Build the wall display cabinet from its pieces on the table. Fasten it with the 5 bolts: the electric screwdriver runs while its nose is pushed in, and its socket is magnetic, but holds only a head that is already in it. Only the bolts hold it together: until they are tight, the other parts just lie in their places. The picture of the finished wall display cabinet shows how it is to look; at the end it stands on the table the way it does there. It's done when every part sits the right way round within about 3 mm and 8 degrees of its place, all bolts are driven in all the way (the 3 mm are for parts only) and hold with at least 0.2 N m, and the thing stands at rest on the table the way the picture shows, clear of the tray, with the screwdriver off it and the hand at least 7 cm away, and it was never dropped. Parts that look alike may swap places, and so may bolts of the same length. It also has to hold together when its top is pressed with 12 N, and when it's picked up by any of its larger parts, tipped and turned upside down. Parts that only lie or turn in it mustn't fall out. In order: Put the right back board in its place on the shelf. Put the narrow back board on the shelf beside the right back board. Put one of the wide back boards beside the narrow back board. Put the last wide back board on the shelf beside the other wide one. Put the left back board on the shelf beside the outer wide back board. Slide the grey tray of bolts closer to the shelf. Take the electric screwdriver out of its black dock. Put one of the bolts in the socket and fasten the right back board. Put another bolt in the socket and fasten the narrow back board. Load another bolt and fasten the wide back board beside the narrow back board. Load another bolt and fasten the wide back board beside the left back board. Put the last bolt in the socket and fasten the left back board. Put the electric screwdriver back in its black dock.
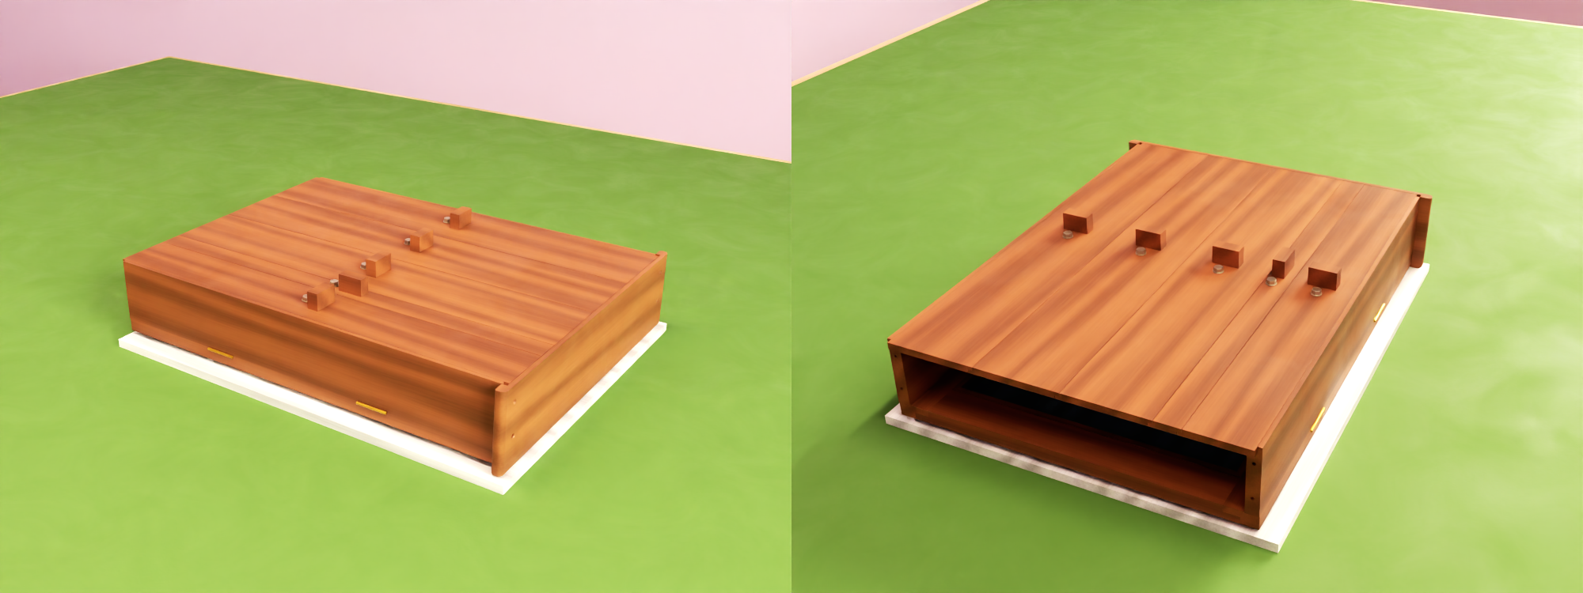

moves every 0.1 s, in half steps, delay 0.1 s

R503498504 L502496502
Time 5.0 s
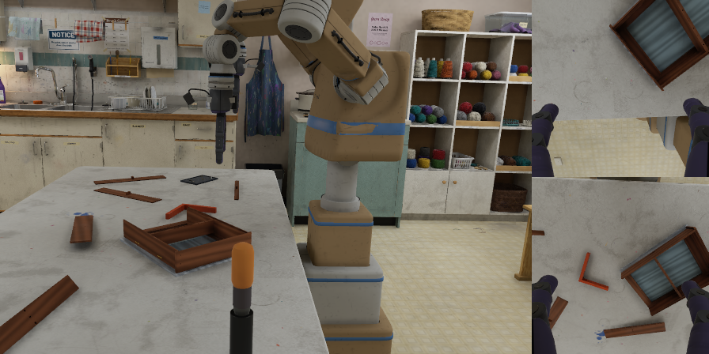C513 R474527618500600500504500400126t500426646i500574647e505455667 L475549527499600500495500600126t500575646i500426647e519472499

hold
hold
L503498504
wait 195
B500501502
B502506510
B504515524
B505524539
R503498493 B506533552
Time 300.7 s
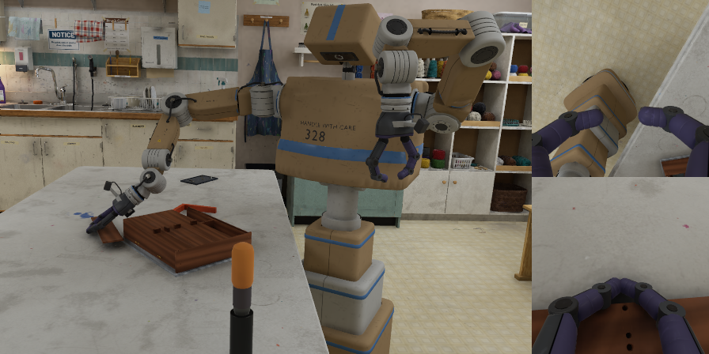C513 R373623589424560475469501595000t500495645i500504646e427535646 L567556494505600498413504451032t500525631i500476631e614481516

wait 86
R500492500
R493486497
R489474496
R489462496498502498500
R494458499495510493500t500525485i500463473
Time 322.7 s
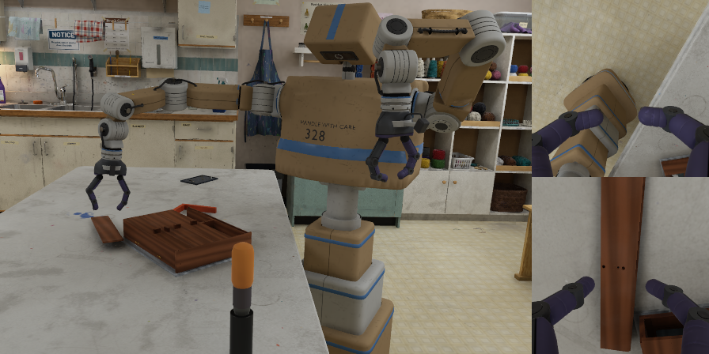C513 R382604593490599495590511542053t500465646i500534647e426522633 L567556494505600498413504451032t500525631i500476631e614480516

R500536502
R502530500
R504520499
R504508499
hold
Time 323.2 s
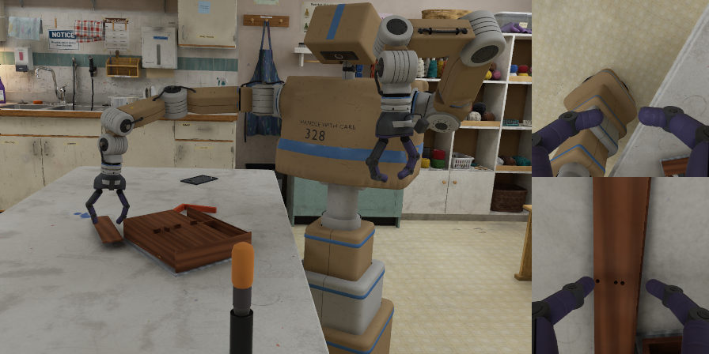C513 R382615593490599495590511542053t500465646i500534647e427528631 L567556494505600498413504451032t500525631i500476631e614481516

R504496501
hold
hold
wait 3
R504498501
R504502501
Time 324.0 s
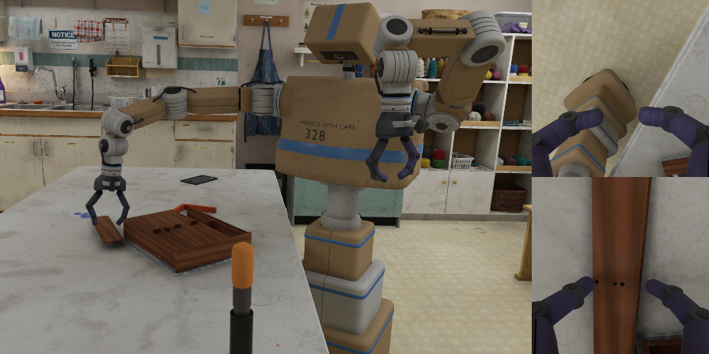C513 R382615593490599495590511542053t500465646i500534647e427528631 L567556494505600498413504451032t500525631i500476631e614481516

R503504504
R503506504
R504506501
R506506499
R506506499
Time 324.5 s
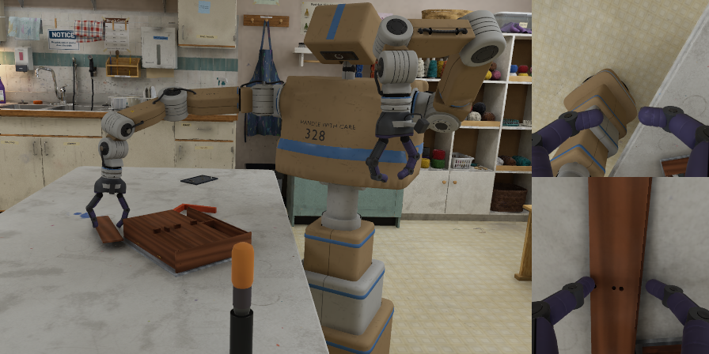C513 R382617593490599495590511542053t500465646i500534647e427529631 L567556494505600498413504451032t500525631i500476631e614481516

R504506501
R502504502
R504496501
hold
hold
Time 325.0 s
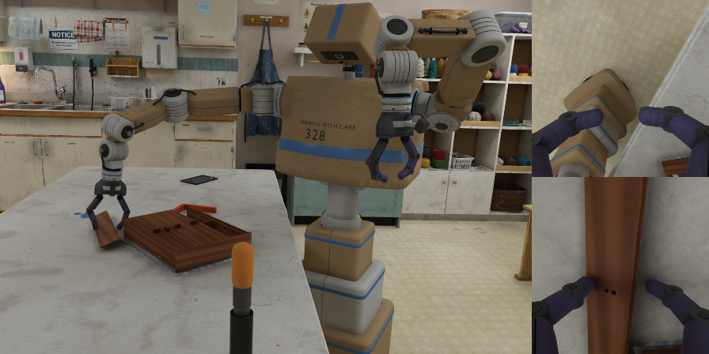C513 R382619593490599495590511542054t500464646i500535646e427530630 L567556494505600498413504451032t500525631i500476631e614481516

Rt500501500
hold
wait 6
Rt500503500i500498500
R502496502i500495500
R500496500t500507499i500490499
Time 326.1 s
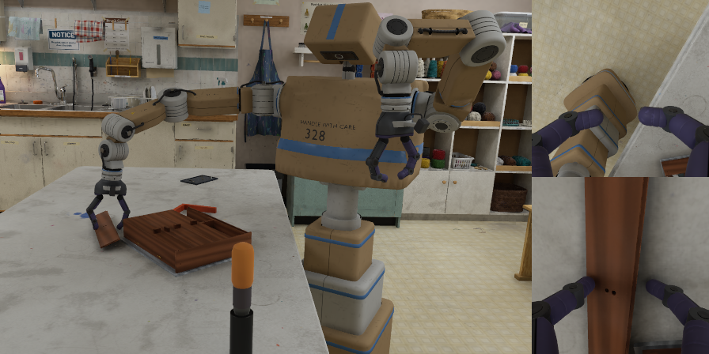C513 R382619593490599495590511542052t500466646i500534647e427530630 L567556494505600498413504451032t500525631i500476631e614481516

R500496500t500510498i500486497
R498496498t500510498i500487497
R498496498t500509499i500490498
R498496498t500508499i500492499
R498494498t500507499i500494499
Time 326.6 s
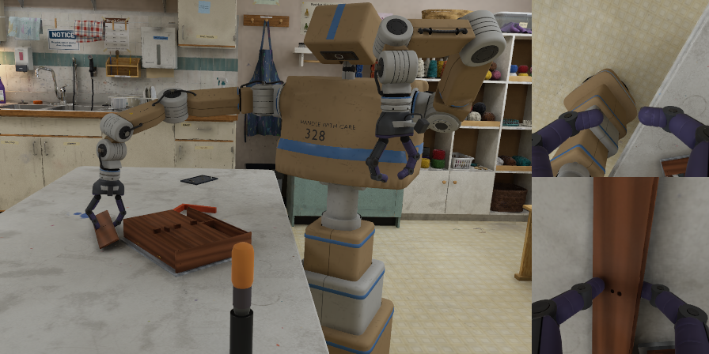C513 R380619593490599495590511542025t500476645i500518644e427530628 L567556494505600498413504451032t500525631i500476631e614481516

R498490498t500502500i500501501
R500484498t500503500i500500501
R500480498t500503500i500498500
R500478498t500504499i500495499
R504498501t500505499i500493498
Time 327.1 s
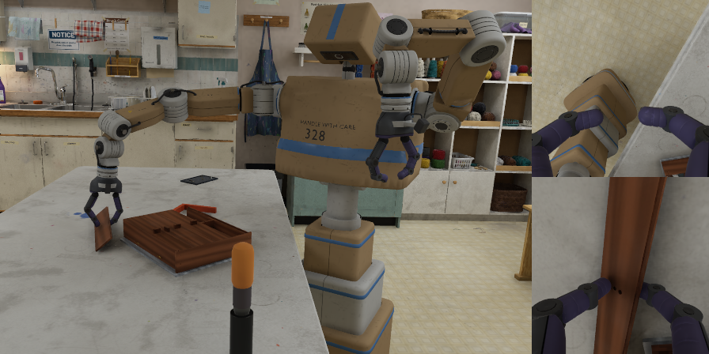C513 R379616592490599495590511542017t500482644i500516644e428530626 L567556494505600498413504451032t500525631i500476631e614481516

Rt500505499i500493498
Rt500505499i500493498
Rt500505499i500493498
hold
Ri500495499
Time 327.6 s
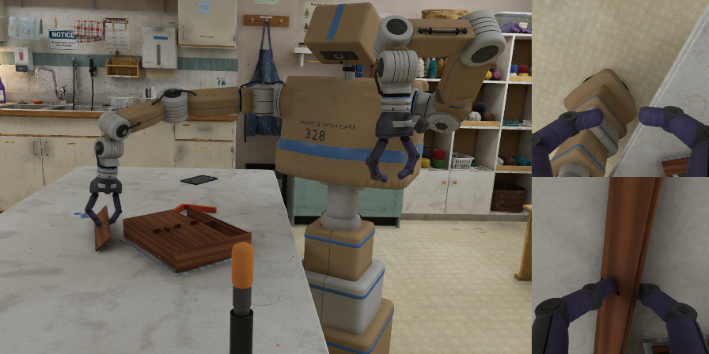C513 R379617592490599495590512542006t500487643i500509643e428530625 L567556494505600498413504451032t500525631i500476631e614481516

Rt500502500i500498500
Rt500500501i500500501
Rt500499501i500501501
hold
R504492501t500500499i500499499
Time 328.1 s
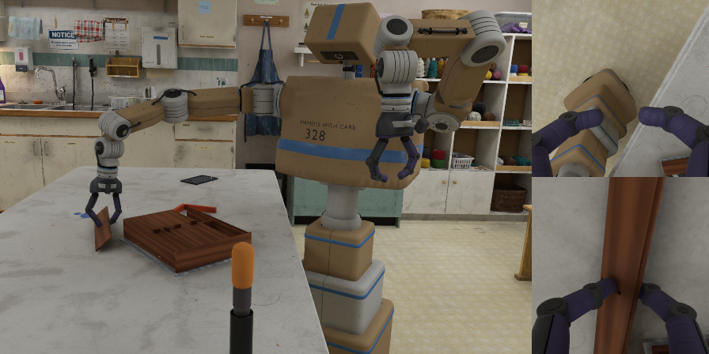C513 R379617592490599495590512542008t500487644i500511645e428530625 L567556494505600498413504451032t500525631i500476631e614481516

R504490501t500499499i500500499
R502486502
R502486500
R500486498t500501500
R497486496
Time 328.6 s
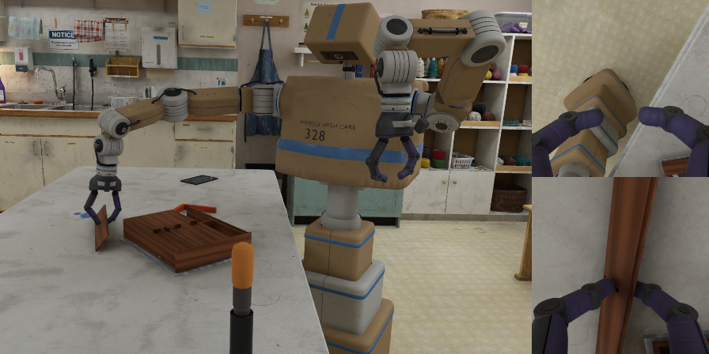C513 R379615591490599495590512542009t500486643i500512644e428529625 L567556494505600498413504451032t500525631i500476631e614481516

R495484497
R495486497500500498500t500495502i500503502
R493488497t500499501i500498500
R493490497t500503500i500493498
R493490497t500508497i500488495
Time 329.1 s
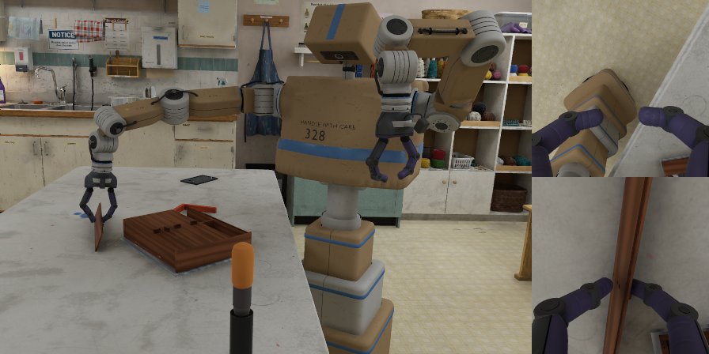C513 R376612590491599495590510542011t500485645i500512645e430530618 L567556494505600498413504451032t500525631i500476631e614481516

R493488495500500502500t500507498i500490496
R493488493t500496502i500508503
R495488497t500495503i500511504
R500488502t500495503i500511504
R504490501t500498501i500504502
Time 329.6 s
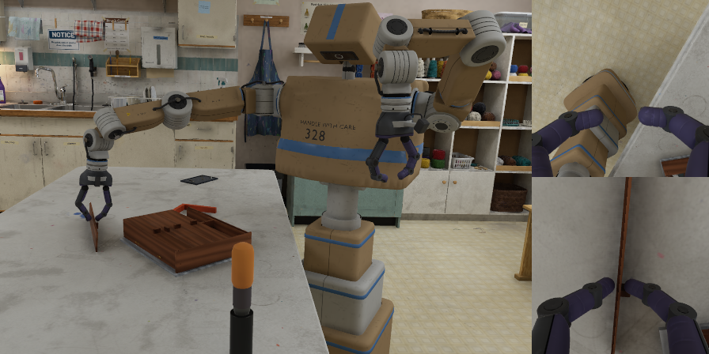C513 R373610589490599495590511542012t500485646i500514646e433532611 L567556494505600498413504451032t500525631i500476631e614481516

hold
Rt500501499i500498499
Ri500498499
hold
hold
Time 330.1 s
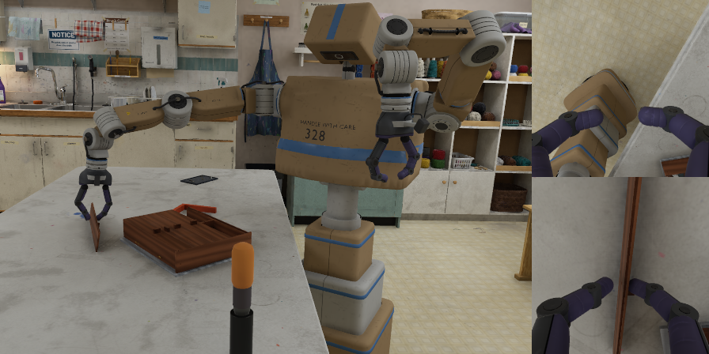C513 R373610588490599495590511542014t500485646i500515647e433532611 L567556494505600498413504451032t500525631i500476631e614481516

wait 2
Rt500504500i500495500
hold
Rt500504500i500495500
Rt500505500i500495500
Ri500495500
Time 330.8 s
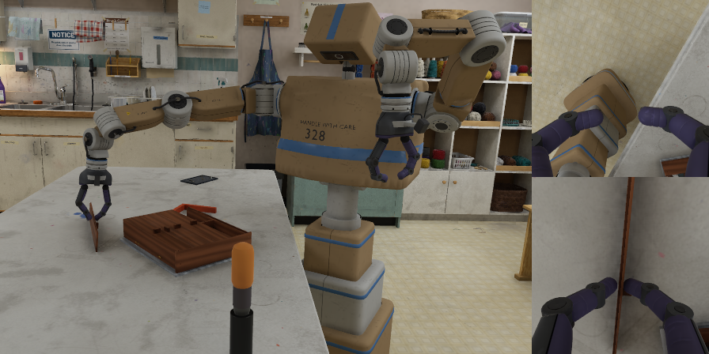C513 R373610589490599495590511542005t500489646i500510647e433532611 L567556494505600498413504451032t500525631i500476631e614481516

Rt500505500i500495500
Rt500508496i500486493
Rt500519489i500471482
R507496503t500527482i500460470
Ri500462472
Rt500526483i500461471
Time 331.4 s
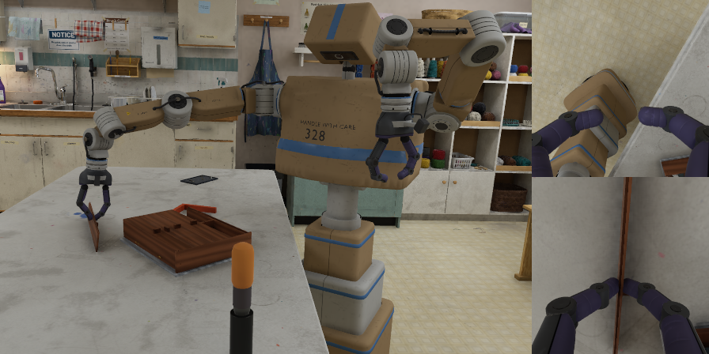C513 R373610589490599495590511542000t500493645i500507646e433532611 L567556494505600498413504451032t500525631i500476631e614481516

Rt500526484
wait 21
Rt500525484
hold
hold
hold
hold
hold
hold
hold
hold
hold
hold
hold
hold
hold
hold
Ri500461470
hold
hold
hold
hold
hold
hold
hold
hold
hold
Rt500525485
hold
hold
hold
R507492503 L500498502
R509480505 L489496508505496505500e492500501
R515466506 L474494516512492512500e494498503
R524450510e485458531 L457492523519488521500e498498502
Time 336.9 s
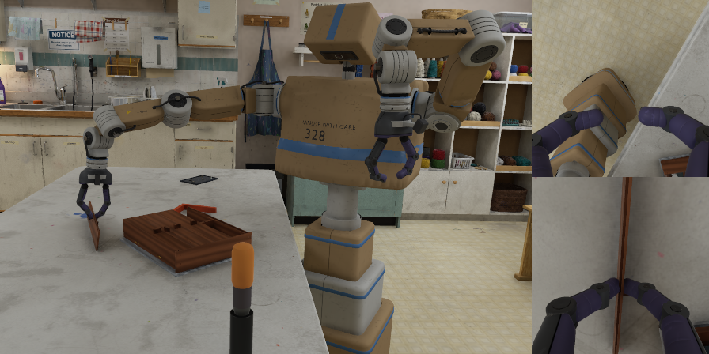C513 R373609589490599495590511542000t500493645i500507646e432531611 L566556494504600500413503450032t500525631i500476631e614480516

R530438514e477444560 L443492527524486527500t500497500i500503500e501506496
R530430512 L434490532525482531500t500497498i500506498
R531432507500502498500e492452540 L433492535527482530500t500491495i500515493
R538436498501506494500 L432496533527482532500t500487493i500521488e510544472
R549440488501510492500e503456508 L430496533527482532500t500490496i500515493
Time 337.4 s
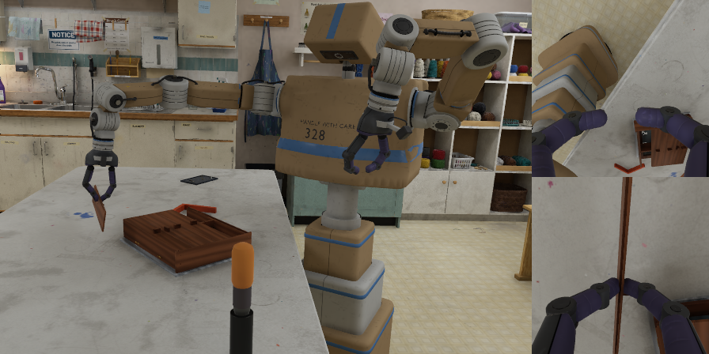C513 R378594591490599495590511542000t500493645i500507646e428518625 L550553502482597519421497439022t500521629i500482628e616483514

R563450478500514490500e507454507 L431496537527482532500t500506504i500489506
R576456468500518488500e510454498 L433488541527484532500
R587468462502522486500e510468488 L440496542529484530500i500485507
R594468453500524484500e512464484 L437490540527482532500
R594472455500524484500e513466482 L435494538527482532500
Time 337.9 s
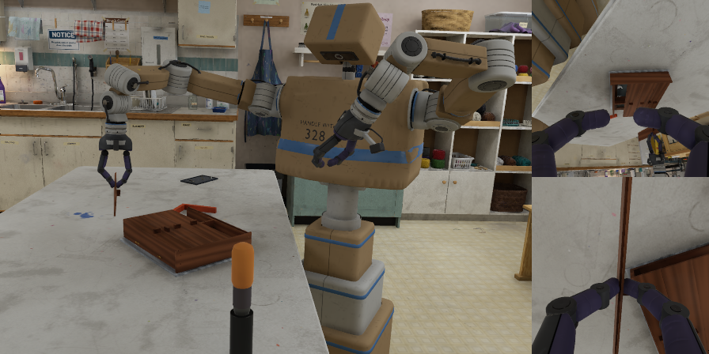C513 R392583584496600496595505531000t500493645i500507646e429507628 L533552510456583535431494428021t500520630i500483629e620496507

R595470459500524484500e513470482 L435496538527482532500
R593468457500522484500e515472479 L437494538527482530500
R593466457500522484500i500461470 L441496537525482529500
R596466455499524482500e514476476 L445502535522484525500
R599468456499524482500 L448510530517488522500
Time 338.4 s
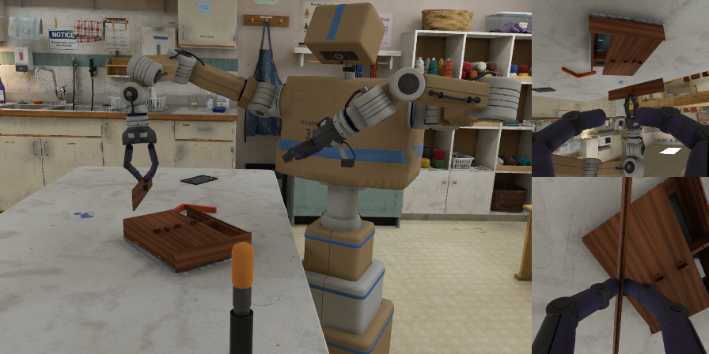C513 R417574571509599495599492508000t500493645i500507646e432499626 L514550521430557543446497416027t500522630i500479630e621514502

R599472458500524484500e515480479 L452518528513492516500
R597474461500522484500 L459520525510494511500
R597472459499522482500 L471514519
R599470458499524482500 L482508513501498504500
R599468458500524484500
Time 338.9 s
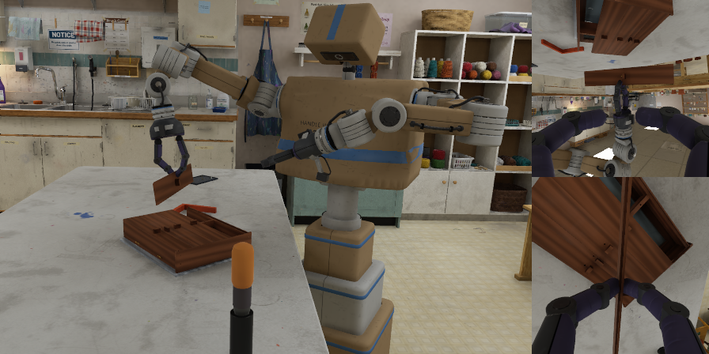C513 R441567560521597491597478487000t500493645i500507646e435495622 L501554527421543544451501413027t500522630i500479630e615525501

R601468460500522484500e510494474
R597470459497522482500 L502496502
R593470457497524482500
R594472455500524484500
R592474455500522484500
